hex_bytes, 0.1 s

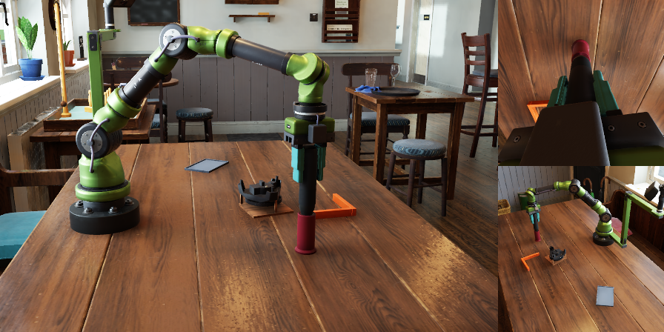R 126 315 1106, 0 100 -1, -94 -1 -35, 36. Camera 489, 0 26 97, 100 0 0

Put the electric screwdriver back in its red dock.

8007FF80D7FE80181E4B2
